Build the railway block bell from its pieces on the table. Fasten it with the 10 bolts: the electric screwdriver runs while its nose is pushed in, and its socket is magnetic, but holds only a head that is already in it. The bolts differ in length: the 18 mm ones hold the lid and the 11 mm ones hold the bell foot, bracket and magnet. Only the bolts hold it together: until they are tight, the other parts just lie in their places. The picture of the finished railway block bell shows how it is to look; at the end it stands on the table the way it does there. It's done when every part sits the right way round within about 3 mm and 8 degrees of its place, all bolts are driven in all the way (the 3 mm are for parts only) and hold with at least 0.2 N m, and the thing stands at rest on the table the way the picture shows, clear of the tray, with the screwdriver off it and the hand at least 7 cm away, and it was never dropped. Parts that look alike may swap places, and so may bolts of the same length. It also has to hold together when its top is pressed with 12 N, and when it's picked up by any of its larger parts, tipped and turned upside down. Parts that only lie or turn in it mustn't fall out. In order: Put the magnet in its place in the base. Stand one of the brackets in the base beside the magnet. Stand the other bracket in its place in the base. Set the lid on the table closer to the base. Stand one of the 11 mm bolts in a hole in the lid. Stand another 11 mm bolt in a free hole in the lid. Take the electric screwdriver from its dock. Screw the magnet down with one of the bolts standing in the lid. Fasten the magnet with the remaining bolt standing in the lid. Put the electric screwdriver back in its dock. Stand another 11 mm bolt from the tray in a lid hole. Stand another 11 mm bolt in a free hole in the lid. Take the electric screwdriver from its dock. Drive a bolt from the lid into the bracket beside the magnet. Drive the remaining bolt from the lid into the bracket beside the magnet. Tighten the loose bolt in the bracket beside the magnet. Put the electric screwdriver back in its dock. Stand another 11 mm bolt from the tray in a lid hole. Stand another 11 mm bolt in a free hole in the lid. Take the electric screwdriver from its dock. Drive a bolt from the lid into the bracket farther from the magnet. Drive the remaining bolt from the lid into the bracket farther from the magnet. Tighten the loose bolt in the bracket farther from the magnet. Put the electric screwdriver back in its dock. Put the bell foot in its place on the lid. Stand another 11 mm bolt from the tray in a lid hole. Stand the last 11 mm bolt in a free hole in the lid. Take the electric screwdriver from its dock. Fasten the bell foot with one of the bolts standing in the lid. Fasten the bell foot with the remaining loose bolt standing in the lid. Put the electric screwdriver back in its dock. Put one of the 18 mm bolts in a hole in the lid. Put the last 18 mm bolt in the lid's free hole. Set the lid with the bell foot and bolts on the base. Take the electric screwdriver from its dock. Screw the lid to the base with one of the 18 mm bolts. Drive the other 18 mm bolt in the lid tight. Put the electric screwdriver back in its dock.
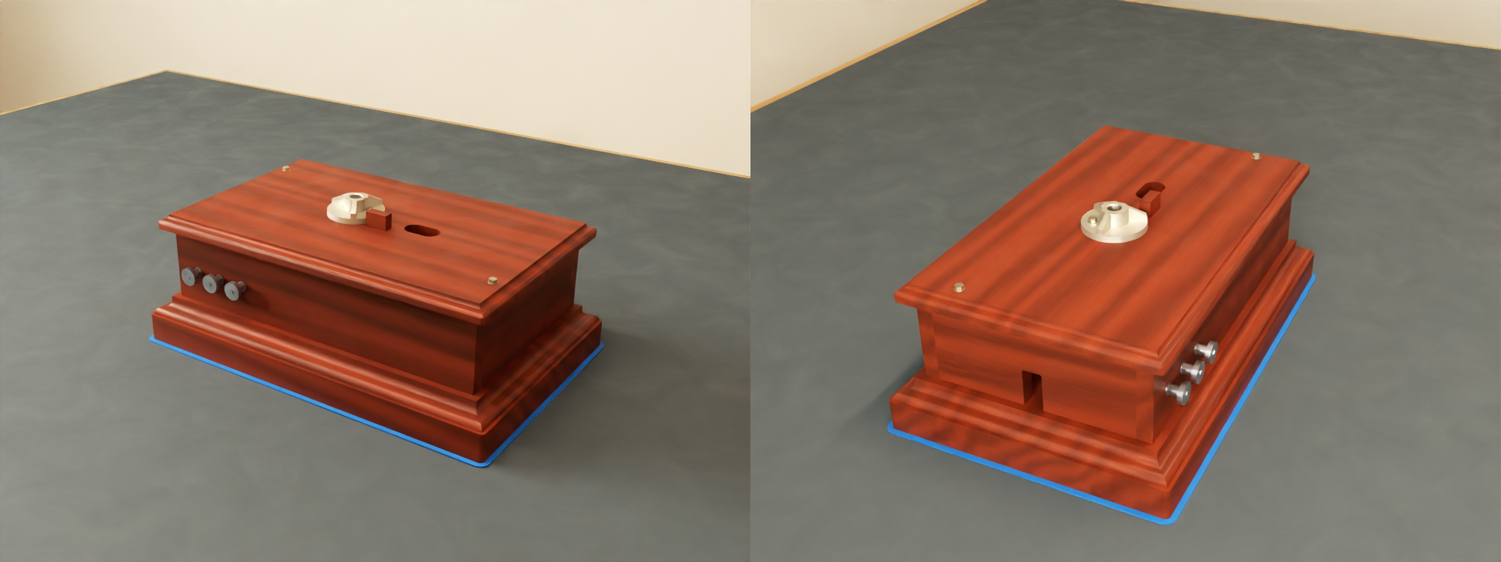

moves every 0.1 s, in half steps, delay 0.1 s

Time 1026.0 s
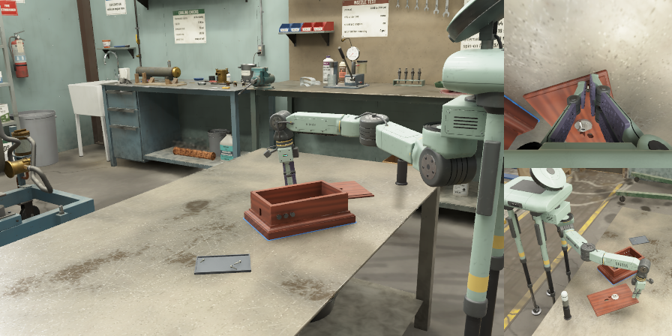C516 R536642695513599499513500599006e603583645

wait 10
R499502502498500499500
hold
hold
hold
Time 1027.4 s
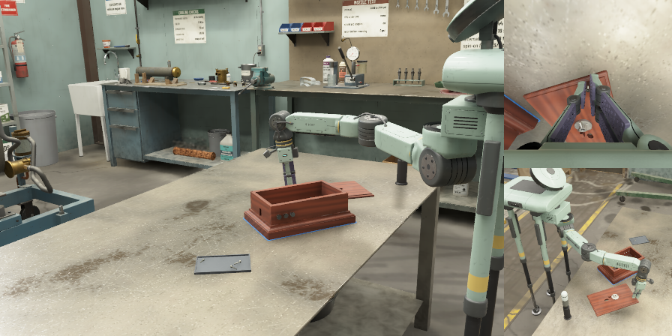C516 R536643695513599498513500599006e602583645

hold
R500502500
R500508500
R500510500
R500506500
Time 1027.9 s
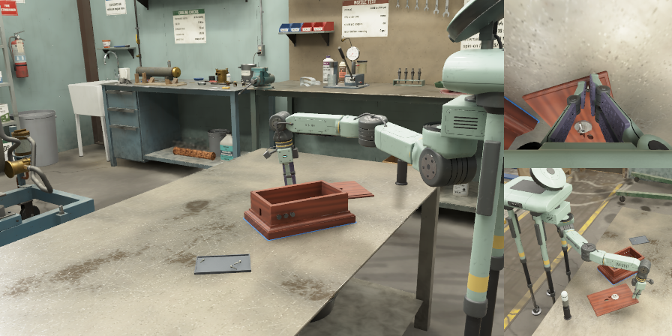C516 R536644696513599498513500599006e602583645

R500502500
hold
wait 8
R500500500500500500514
R500500500500500500506
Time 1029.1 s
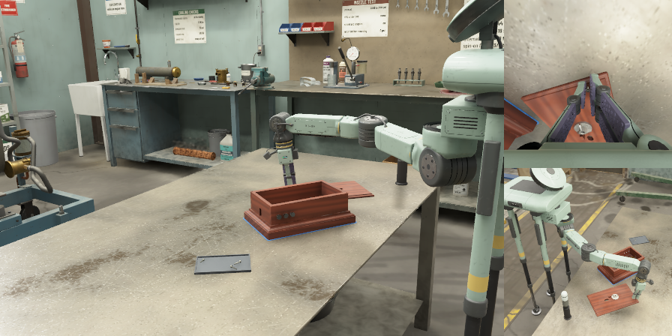C516 R536644696513599498513500599006e602584645

hold
hold
hold
hold
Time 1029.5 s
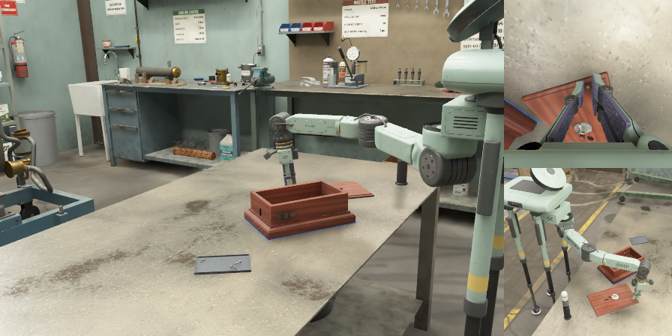C516 R536644696513599498513500599012e602584645

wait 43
R500496500
R500492500
R497484497500502500500
R495474490500504500500
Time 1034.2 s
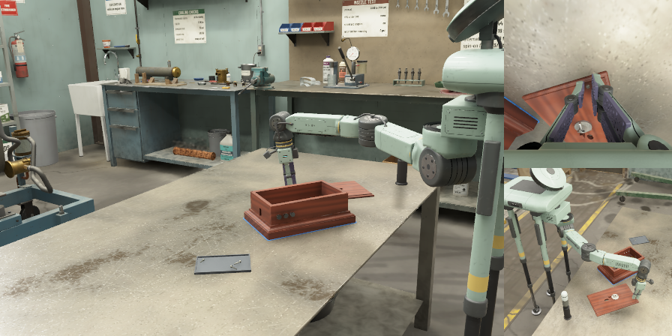C516 R536643695513599498513500599012e602583645

R489456479502508501500
R483442466502514501500
R477436448503518499500
R471438435504520500500
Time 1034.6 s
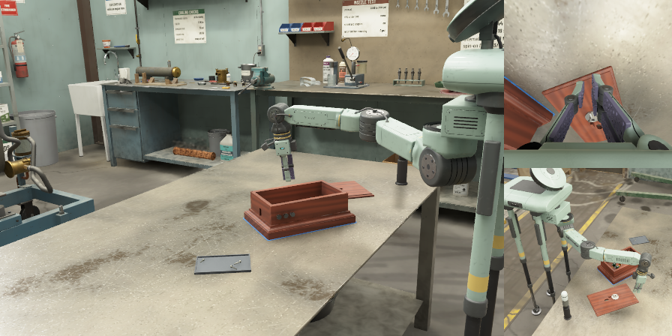C516 R534633690513599498521499598012e603579644

R466446427504520501500
R464456422502522501500
R460464416500520500500
R458466409500520500500
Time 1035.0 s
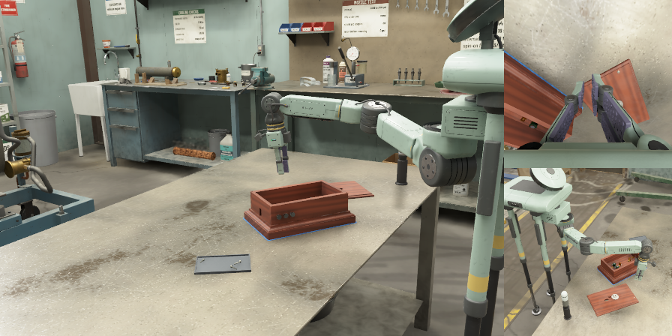C516 R526622674512599499536496593012e603572643

R459472407502520501500
R457474406502520501500
R456480408502520501500
R458486409502518501500
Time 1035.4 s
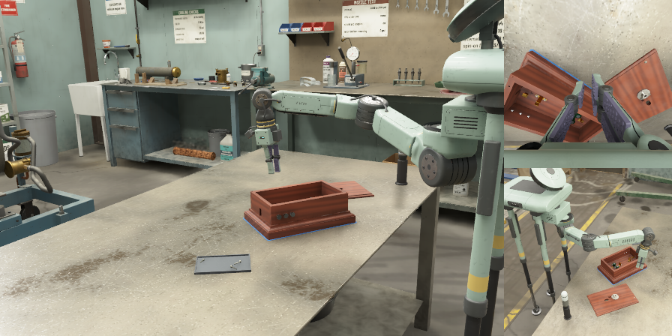C516 R517616653512599499550495587012e599567641

R456488408502518501500
R458490409502518501500
R459492407502518501500
R460494405500518500500
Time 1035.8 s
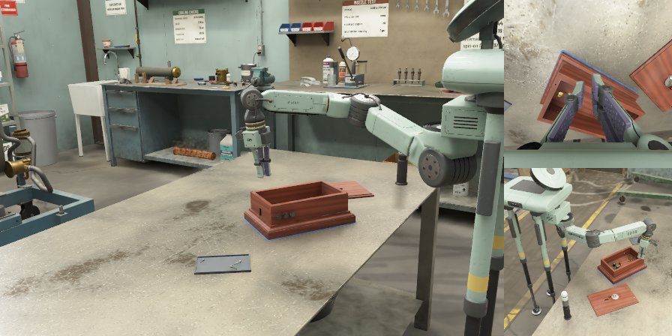C516 R508613633511599500561493579012e592565636

R458496404502518501500
R456500408502518501500
R456504404502518501500
R456510404502518501500
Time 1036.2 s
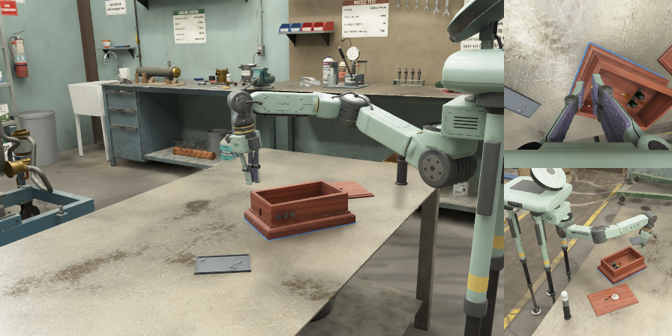C516 R499613612511599500572492569012e582563630

R456510408502518501500
R455510410502518501500
R456512408501518503500
R456514408501518503500
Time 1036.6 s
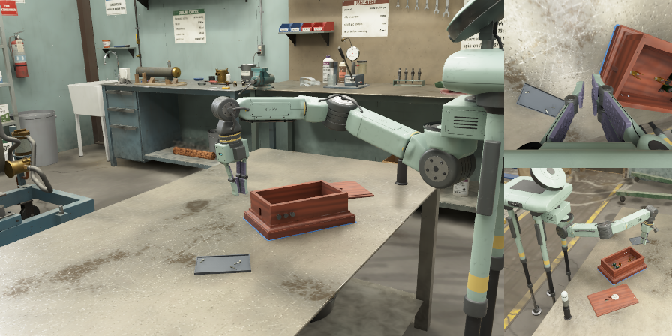C516 R489615592511599501580491559012e570563620

R458520409502520501500
R457526406504520501500
R456532408503520503500
R458534413503520503500
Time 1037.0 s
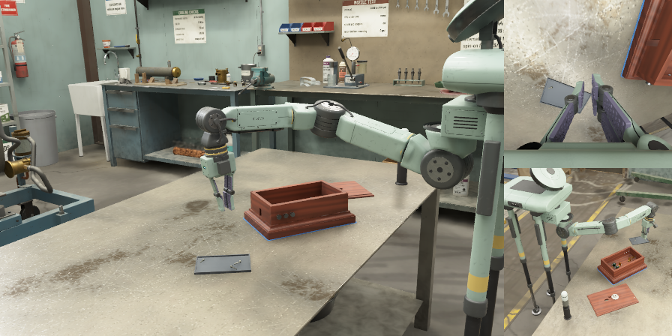C516 R479620570510599501589490544012e556566603

R461540417501520503500
R465546420502520501500
R467556425504520501500
R471560437503520503500
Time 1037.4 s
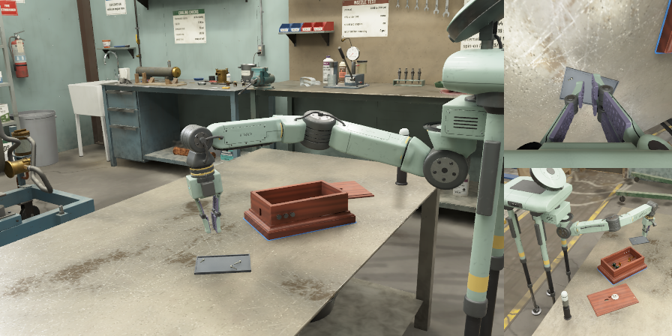C516 R472629554510599501594490532012e549571591

R476560450501518503500
R483552468501514503500
R491538479501508503500
R495522492
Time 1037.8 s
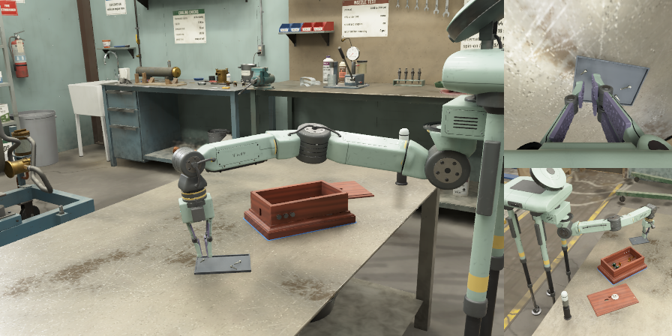C516 R467641544509600502597491520012e544578581

R499512497499502502500
R500506500
R500500500500500500500
hold
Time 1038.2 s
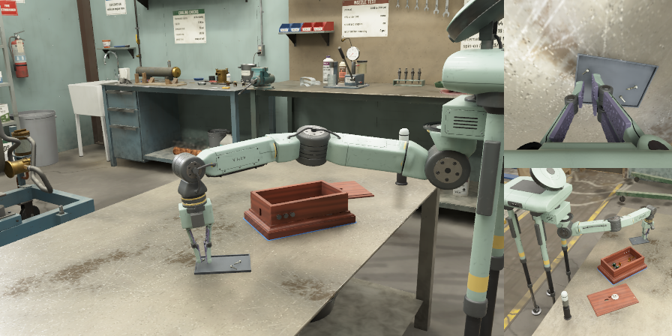C516 R467643544508600501598491519012e544579580

R500500500
hold
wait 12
R502500507
R502502516
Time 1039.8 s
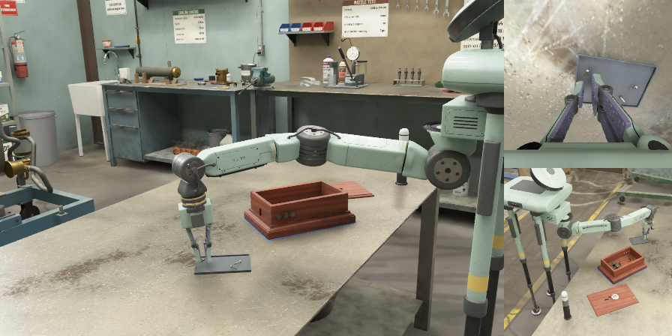C516 R467643544509600502598491519012e544579580

R503502527
R504504529
R502504522
R501506513
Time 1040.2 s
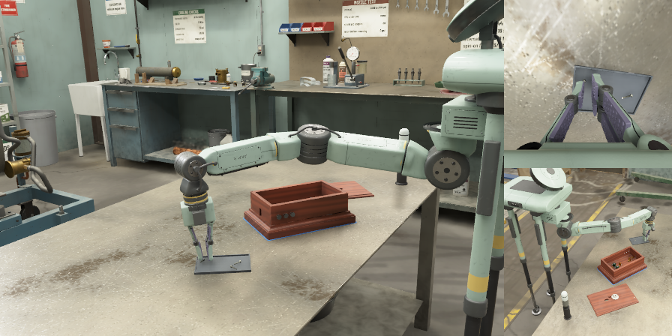C516 R468644549509600502598491519012e545579584

R501506503
hold
hold
hold
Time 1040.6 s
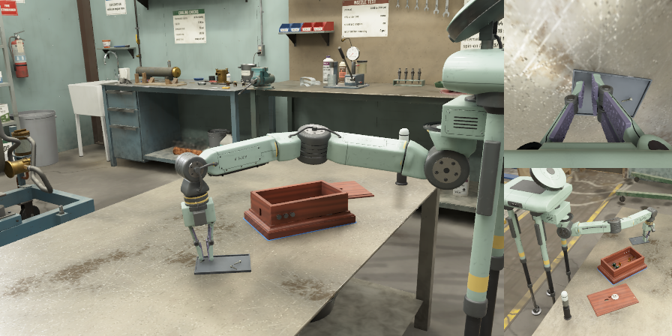C516 R468645550509600502598491519012e545580585

hold
hold
hold
hold
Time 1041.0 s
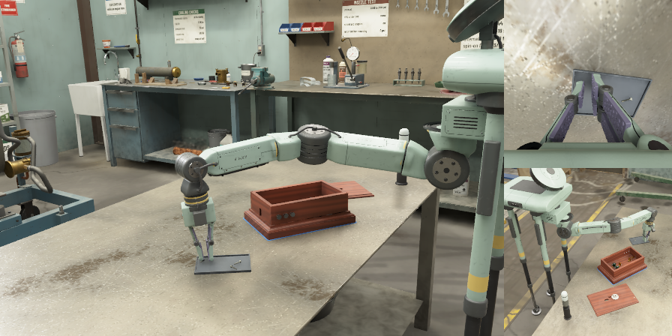C516 R468645550509600502598491519012e545580585

hold
R500502500
R500504500
hold
R500506500
hold
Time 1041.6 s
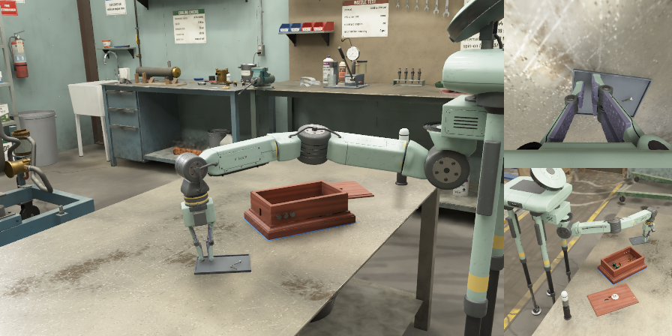C516 R468645550508600502598491519012e545580585

hold
hold
R502504501
R506504502
R510504502
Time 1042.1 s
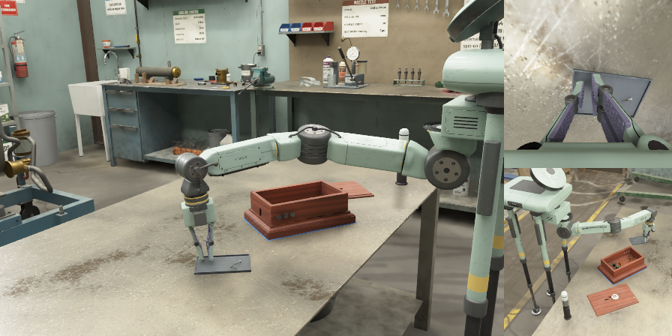C516 R468645550508600502598491519012e545580585

R512504502
R511504504
R511502504
R512502502
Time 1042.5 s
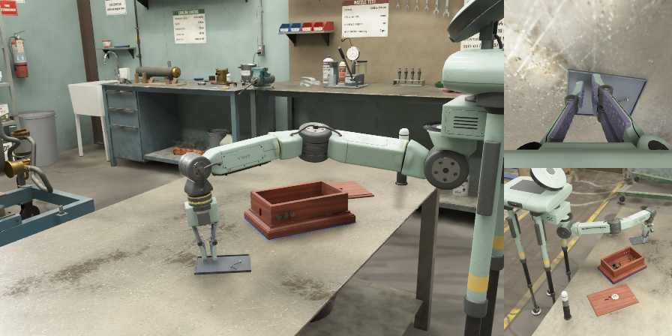C516 R470645550508600502598491519012e546579588

R508504501
hold
R502504501
hold
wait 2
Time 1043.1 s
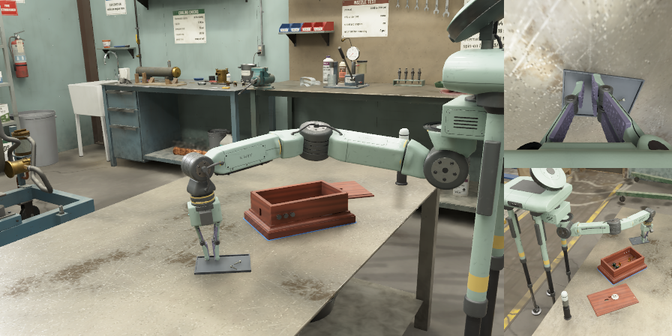C516 R472645551508600502598491519012e547578590

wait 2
R500502500
R500494500500500500500
R499486497499500502500
R496476494499500508500
R492472493498500510500
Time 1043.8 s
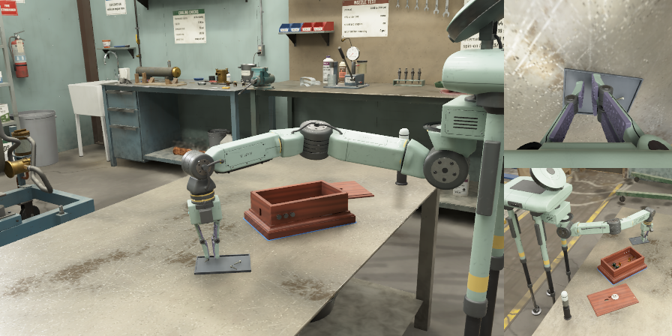C516 R471642550506600501598494519012e548577591

R492474493498500510500
R494482493497500507500
R497492497499500504500
hold
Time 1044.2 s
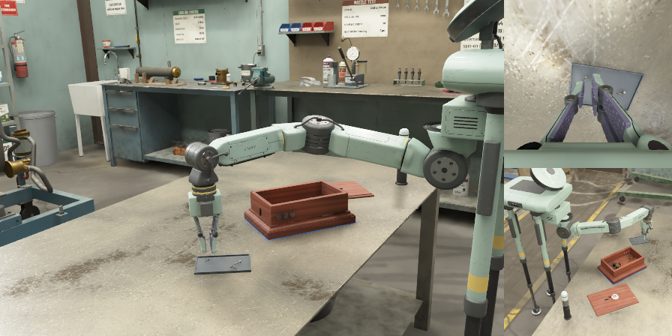C516 R470638549501600500598499519012e549574593

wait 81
R500498500
R500496500
R498496499500506500500
R498496499500514500500
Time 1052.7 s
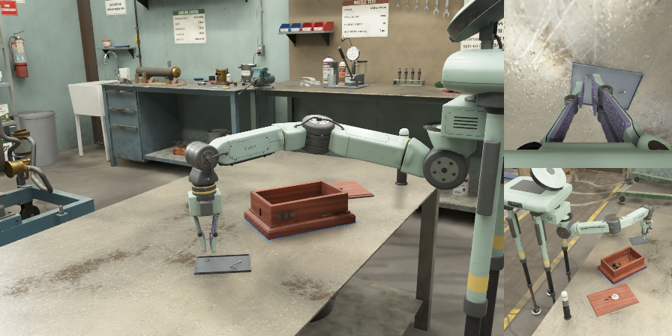C516 R470638549500600500598500519012e549574593

R498498499500530500500
R496500500500548500500
R494506500500566500500
R494510500500576500500
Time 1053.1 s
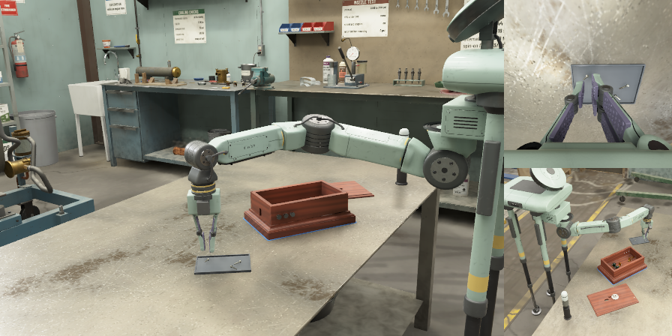C516 R469638549500600500600500491012e548574591

R496516500500568500500
R497520501500552500500
R498524499500532500500
R498524499500518500500
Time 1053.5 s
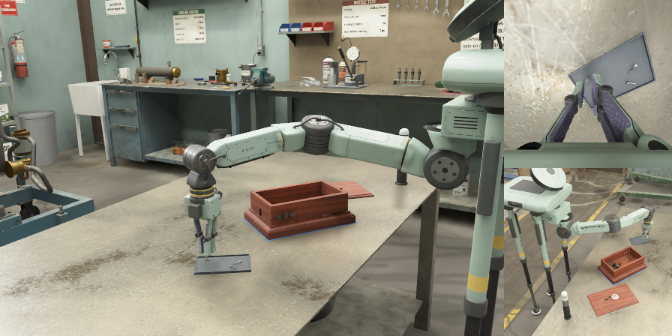C516 R468641549500600500587499451012e548574591

R500516500
R500508500
R500504500
hold
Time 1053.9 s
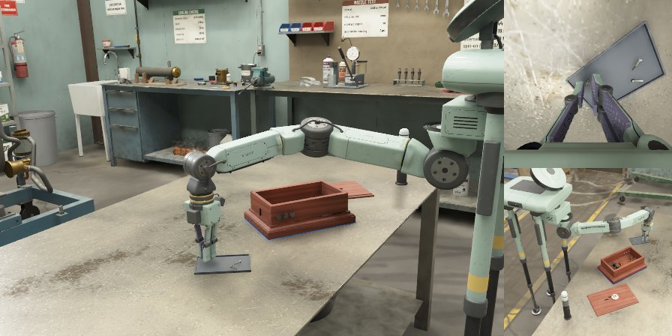C516 R468644549500600500583500444012e548576591

hold
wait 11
R500502500
R500506500502500501500
R500510500
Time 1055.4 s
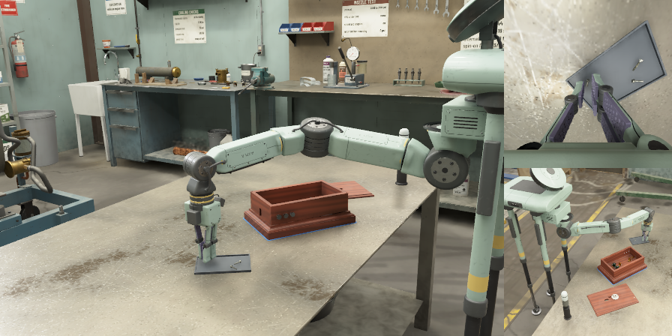C516 R468645549500600500583500444012e548576591

R500510500501500498500
R500508500
hold
hold
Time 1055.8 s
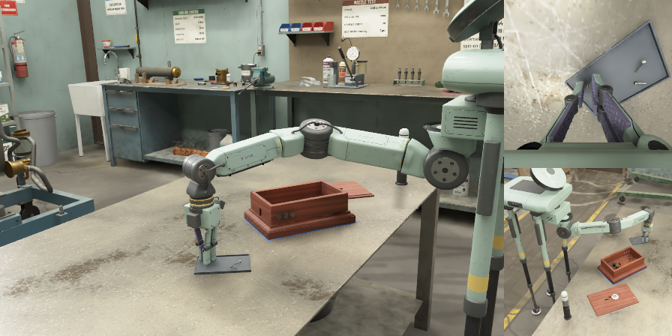C516 R468647549501600500583499444012e547577590

hold
R500500500500500500494
R500500500500500500494
R500502500500500500494
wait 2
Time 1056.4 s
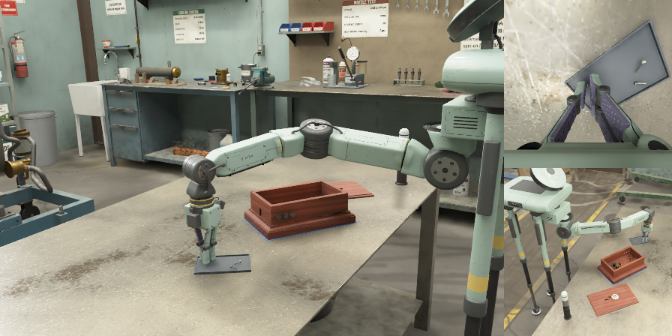C516 R468647549501600501583499444006e547577590

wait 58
R500500500
R500498500
R500496500500498500500
R500492504500492500500
R505488510500482500500
R511484521500462500500
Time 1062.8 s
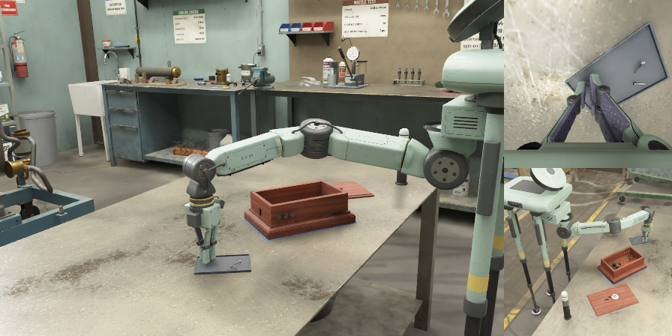C516 R468646549501600501584499446006e547576590

R519482533500440500500
R524480544498422499500
R527480551498410499500
R530480556498402499500
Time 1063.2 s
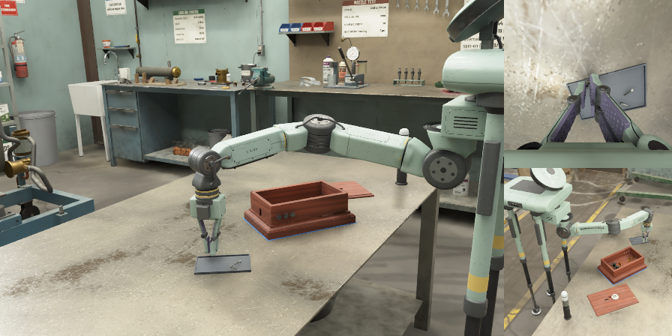C516 R472642556501600501599499485006e551574598

R530478555498400499500
R530478555500398500500
R529478552500402500500
R528480554501402498500e530504544
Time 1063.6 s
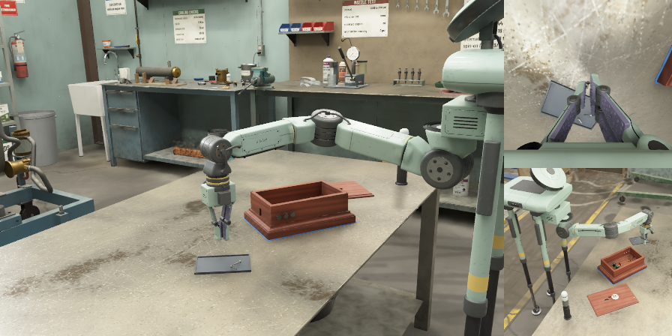C516 R478637568500600500583500556006e558572610

R527478553499402497500
R527480551498404499500
R528480554500404500500
R530480555500402500500
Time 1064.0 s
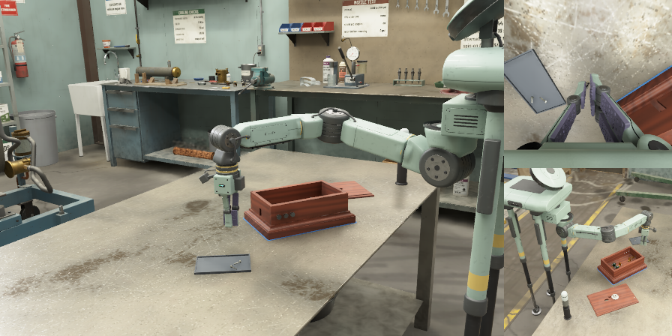C516 R484632579500600500524500597006e566573619

R527480551498402499500
R527480553498402499500
R528480554500402500500
R529480552500402500500
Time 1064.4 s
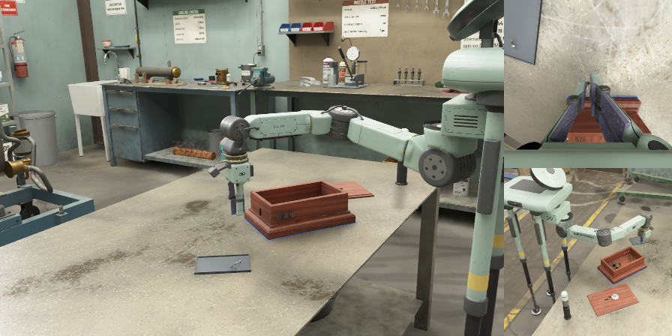C516 R491627592500600499446501584006e576573629

R529478552500400500500
R530478555500400500500
R530478555500400500500
R528480554500402500500
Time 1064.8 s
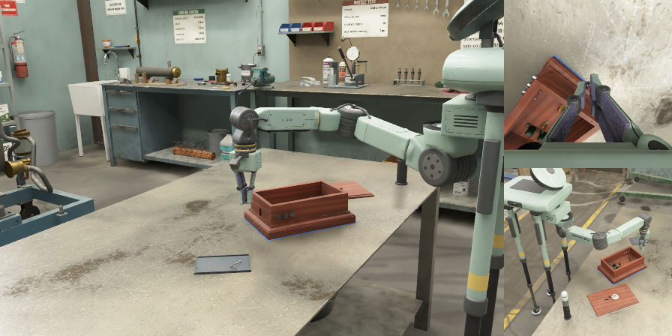C516 R497623602500600499406500533006e582573633

R527482553500404500500
R524490544500420500500
R517498532500438500500
R511506521500460500500
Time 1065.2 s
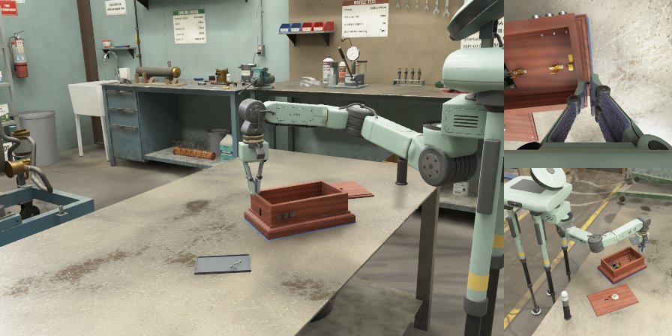C516 R503620613500600499406499467006e589574638

R506512511500480500500
R503512503
R500508500501498498500
hold
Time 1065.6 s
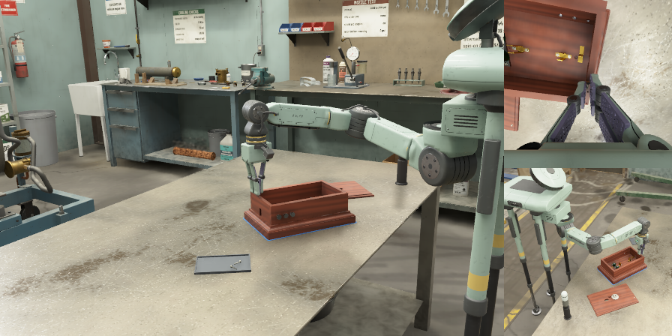C516 R505622616500600499414499449006e591576639

R500500500
hold
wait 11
R500502500
R500504500502500501500
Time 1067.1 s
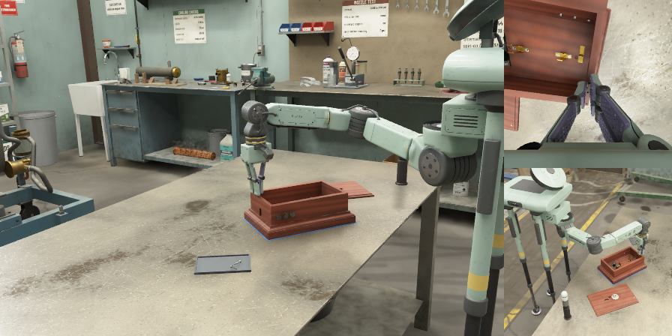C516 R505622616501600499414500449006e591575639

R500504500
R500504500500500500508
R499502502500500500500
hold
